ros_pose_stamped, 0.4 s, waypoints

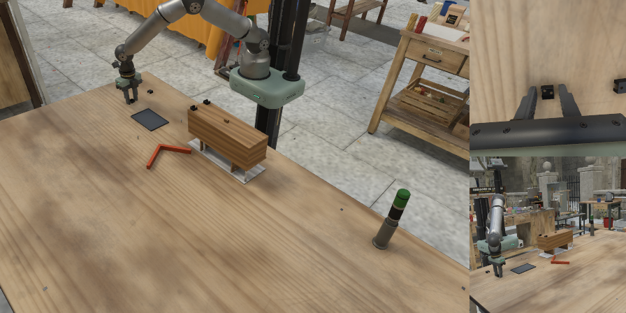R 574 -270 772, 0 1 -100, -99 -16 0, 34. Base. Camera 1247 1006 1620, -57 -51 -65, -70 71 6
pose: {position: {x: 0.5735, y: -0.2700, z: 0.7721}, orientation: {x: -0.761, y: 0.649, z: 0.003, w: 0.002}}
gripper: {position: 0.0339}
base: {forward: 0.0000, left: 0.0000, turn_left: 0.000}

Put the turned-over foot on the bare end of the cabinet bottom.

pose: {position: {x: 0.5736, y: -0.2700, z: 0.7690}, orientation: {x: -0.758, y: 0.652, z: 0.002, w: 0.002}}
gripper: {position: 0.0311}
